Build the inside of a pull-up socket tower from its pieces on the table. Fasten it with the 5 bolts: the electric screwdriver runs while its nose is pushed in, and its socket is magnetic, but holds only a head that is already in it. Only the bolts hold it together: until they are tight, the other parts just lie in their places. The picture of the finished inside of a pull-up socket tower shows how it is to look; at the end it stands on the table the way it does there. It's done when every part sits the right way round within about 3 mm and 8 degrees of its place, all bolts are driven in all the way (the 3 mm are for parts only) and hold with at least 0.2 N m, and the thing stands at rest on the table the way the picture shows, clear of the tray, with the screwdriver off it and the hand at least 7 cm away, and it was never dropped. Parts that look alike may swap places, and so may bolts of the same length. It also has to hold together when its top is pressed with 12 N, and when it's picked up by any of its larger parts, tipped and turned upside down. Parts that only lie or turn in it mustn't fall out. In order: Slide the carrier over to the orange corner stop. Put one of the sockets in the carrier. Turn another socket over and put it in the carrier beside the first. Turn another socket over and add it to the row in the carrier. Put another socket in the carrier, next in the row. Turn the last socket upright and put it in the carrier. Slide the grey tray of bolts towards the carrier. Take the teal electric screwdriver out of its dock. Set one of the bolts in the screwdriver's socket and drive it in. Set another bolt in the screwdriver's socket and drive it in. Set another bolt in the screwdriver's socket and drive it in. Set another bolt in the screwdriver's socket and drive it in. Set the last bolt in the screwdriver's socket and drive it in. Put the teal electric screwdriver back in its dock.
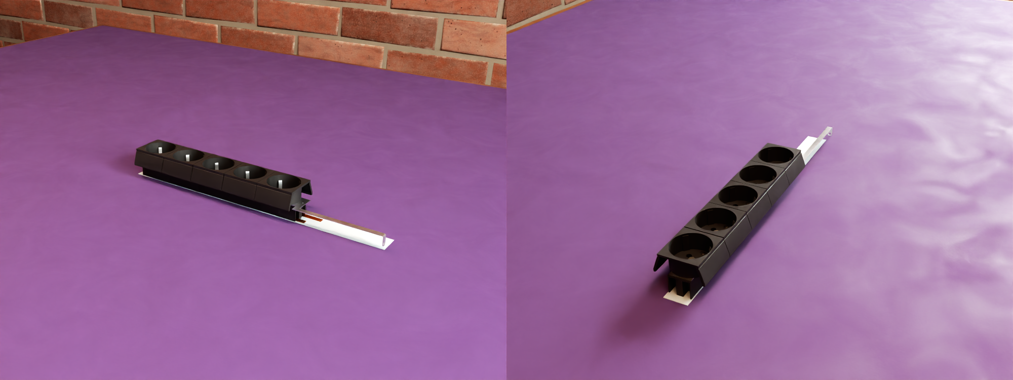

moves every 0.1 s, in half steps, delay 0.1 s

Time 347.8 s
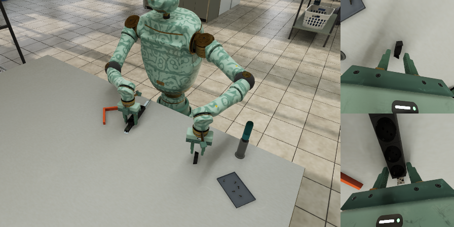C540 R452714487502600498594497466062e420669552 L535705425501600500402501520036e587639476

L500542500
L499544498
L498536501
L500524503
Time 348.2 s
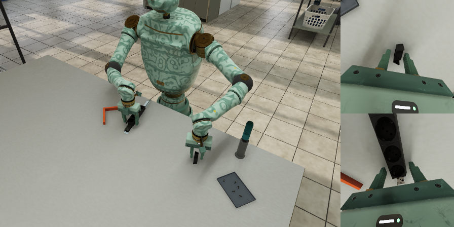C540 R452715487502600498594497466062e420669552 L535713425501600501402501520036e586642475

L500512503
R500500503 L500504503
hold
hold
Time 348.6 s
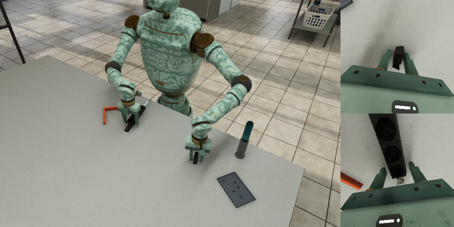C540 R452715487502600498594497466062e420669552 L535717426501600500402501520036e585643476

L500498500500500500464
hold
hold
hold
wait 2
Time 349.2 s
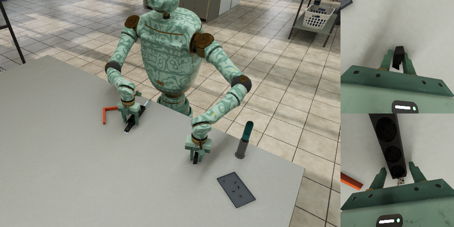C540 R452715487502600498594497466062e420669552 L534717425501600500402501520018e585643476

hold
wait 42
R500498500
R500490500 L500492503
R501480502 L500480503
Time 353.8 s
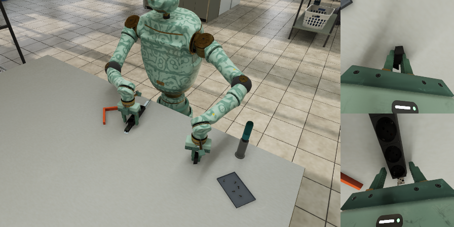C540 R452714487502600498594497466062e420669552 L535717426501600500402501520018e585643476

R501458504498506497500 L492458509501494502500
R498438507495518494500 L479438519504484505500
R492432519493540485500 L460440536506466508500
R488442530492564473505 L439458555511446511500
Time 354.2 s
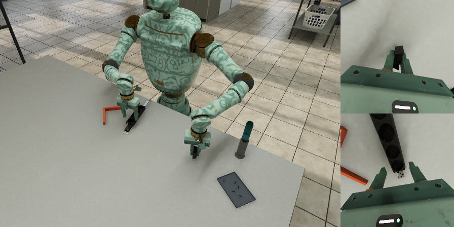C540 R452705488505600495591493458062e417666552 L532707428499600501401499511018e587641476

R483454536493578465500 L424474569517434512500
R482462539496584460497e444522564 L418482574520428512500
R485468539502582458500 L418488577521428511500
R485468539506580455500 L418490577524428512500
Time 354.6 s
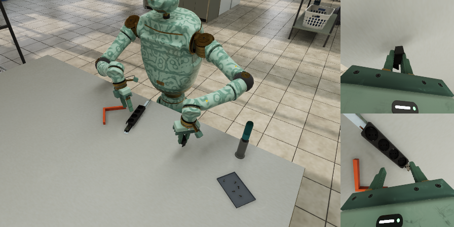C540 R449695494524595482551472418064e404668562 L516702442487599509407492464018e586639475

R484466538510578451500 L418490577527430509500e480500490
R484466538513576449500 L418490577529430508500
R484466538517574446500e471522576 L417490575529430505500
R484468538520570444500 L419492575532430503500
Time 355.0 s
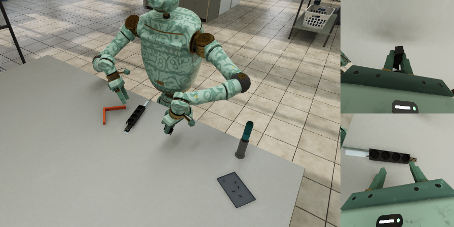C540 R445688502542586470489472405064e395671577 L500700457474595518438498422018e582639473

R494480528521560446500 L418490574535432503500
R508498514520548454500 L417488575537434502500
R518514501514530469500 L418488574538434501500
R518518494 L418488574540436499500
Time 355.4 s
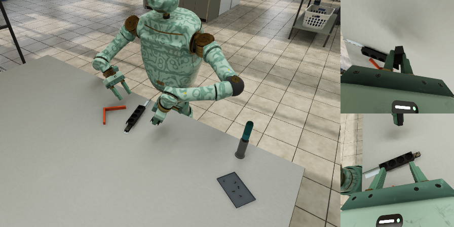C540 R445685506556573461446497416064e393676590 L483699473463589526481520404018e575642471

R514512495 L418486574543436497500e450508488
R506506498500500500500 L418486574545438496500
L417486572546438494500
L421488571548442493500
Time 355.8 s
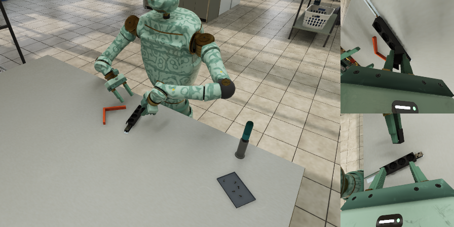C540 R447688505558571460443500418064e395679591 L466696489452581533525549416018e565644468

L426490568548446493500
L430490562543450494500
L444490549534462494500
L465492533522476496500
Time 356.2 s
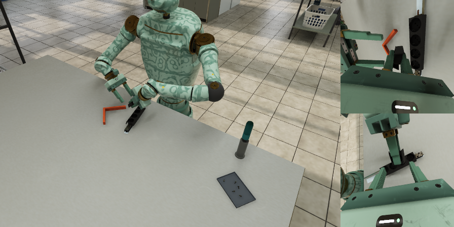C540 R447688505557571460443500418064e395679591 L451694503442572538554569451018e553648468

L484496515512488499500
L495498506
hold
hold
hold
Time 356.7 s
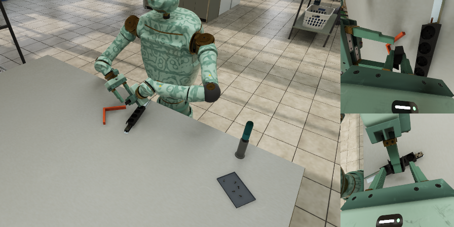C540 R447688505558571460443500418064e395679591 L448693506440570539558571460018e549649468

hold
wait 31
R508506497e512510496
R515514491498500501500
R519520488
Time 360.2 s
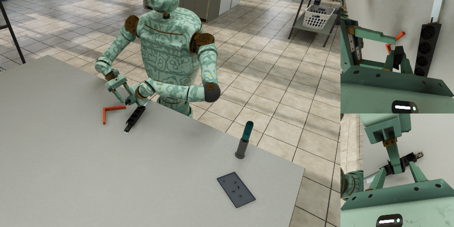C540 R448689504558571460443500418064e396680591 L448693506440570539558571460018e549649468

R515518491
R511512494
R504506499
hold
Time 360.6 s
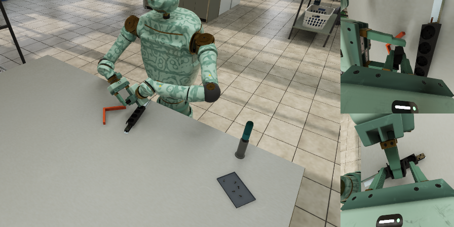C540 R450692503557571460443499418064e399682589 L448693506440570539558571460018e549649468

hold
R500498500498500501460
R502498499500500500460
R502500499500500500460
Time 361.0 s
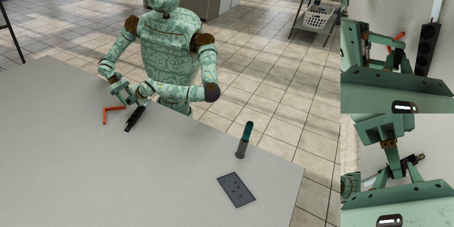C540 R450692503557571460443499418045e399682590 L448693506440570539558571460018e549649468

R502500499500500500490
R500500500500500500490
R500498500500500500490
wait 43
L500500503500500500518
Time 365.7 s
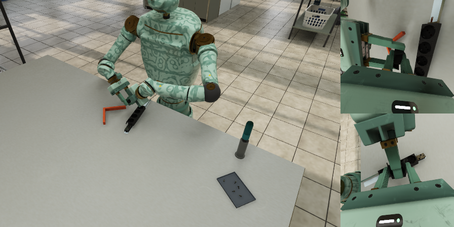C540 R450692503557572460443499418045e399682589 L448693506440570539558571460018e549649468

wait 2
R501500502
hold
L506494498
L514486495
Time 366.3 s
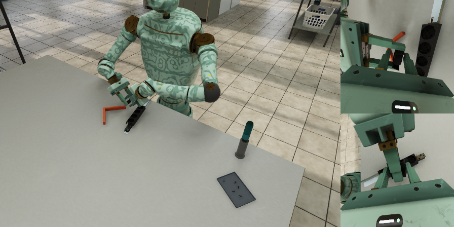C540 R450692502557572460443499418045e399682589 L447693506440570539558571460036e549649468

L526472485
L540458474500502500500
L555458457493506501500
L567470443482514499500
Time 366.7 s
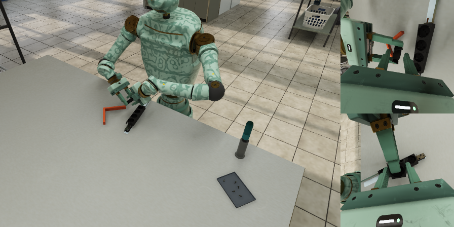C540 R450692502557571460443499418045e399682589 L453688503440570539558571460036e555646467

R500496497498498504500 L575488434472522499500
R501490494496492508500 L580504430466528499500
R501492484490478523500 L582514429466530499500
R499504473484458541500 L580516427465532497500
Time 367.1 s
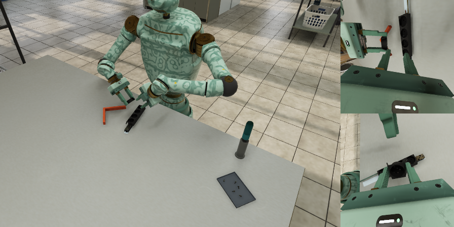C540 R450692502556572460445496416045e399682588 L467685489445577533551562440036e568640468

R499516463481442553500 L582518426464534495500
R498520458480432556500e520468421 L582518423465534494540
R497518457483426556500 L584516422467534493540
R498516456486424554500 L582516423467534493540
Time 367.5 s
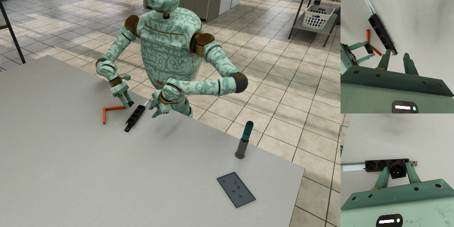C540 R451694495543585469486473405045e401676574 L484688474454585524535543417040e579637472

R496516455492422552500 L581516425468536492539
R496516455495418549500 L579514426470536491500
R494514457499416544500e552462429 L579510426471536489500
R495514458504414540500 L583508425471536489500
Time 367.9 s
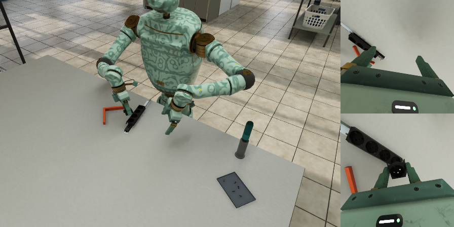C540 R450698486523596483550474418045e407666558 L501691458463592515514521403110e587635475

R496522462508422537500 L585510424472538487500
R498536468509434528500 L583512425473538485500
R498542478508456517500 L579512426475536487500e515490509
R500538490503478508500 L578514427476538486500
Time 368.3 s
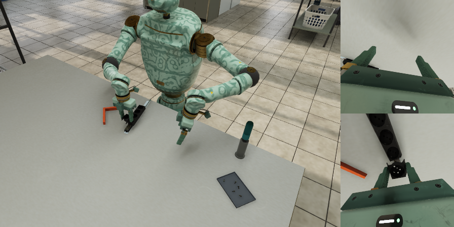C540 R449703478504600497591495458045e420659546 L518693442474596505487502401110e592634478

R500524500 L578512427476538483500
R501512502 L578514427478538482500
L581514425478538482500
R501500502 L583514425480538480500
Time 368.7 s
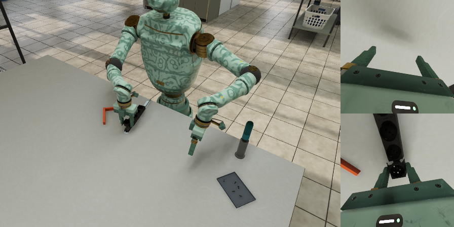C540 R449709477500600499595499467045e424660545 L534696426485599495460489409110e594633479

L583514425481538479500
L579512426483538478500
L577510423483538478500
L578510421483538475500
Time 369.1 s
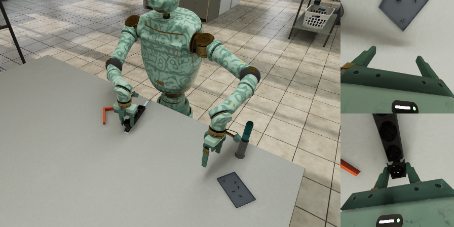C540 R449709477500600498594499467045e424660545 L551699410496599485435486426110e593635479

L578510424485538474500
L578508427486538475500e475506484
L569518436487534477500
L555530447490526480500
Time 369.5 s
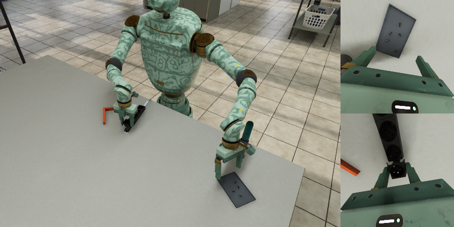C540 R449709477500600499594499467045e424660545 L567701395508597475415494448110e589637476

L533536467495516486500
L512530483495508494500
L501520494
hold
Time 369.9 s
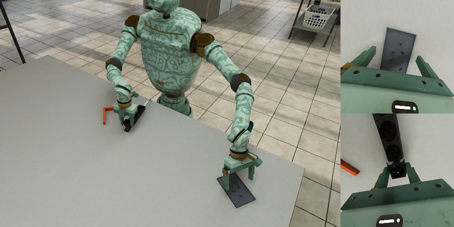C540 R449709477500600499594499467045e424660545 L575708387514594470408501461110e583641474

hold
hold
L500500500
hold
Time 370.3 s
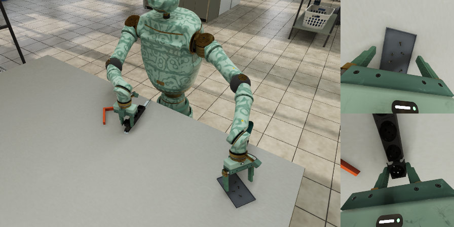C540 R449709477500600499594499467045e424660545 L575709387514594469408500461110e583641474

hold
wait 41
R500502500
R502506499
R502510499
